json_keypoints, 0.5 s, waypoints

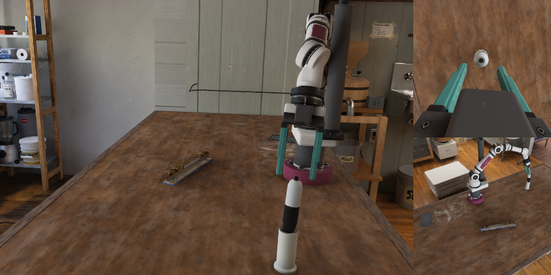R 128 548 207, 11 32 -94, 97 -23 3, 56. Camera 251 1308 470, 8 -96 -25, -100 -9 2
{"arm": {"points": [115.4, 509.5, 320.0, 91.6, 556.5, 205.7, 165.0, 538.8, 208.2]}}

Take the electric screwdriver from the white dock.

{"arm": {"points": [123.4, 538.9, 234.0, 99.6, 585.5, 119.6, 173.0, 567.9, 122.1]}}
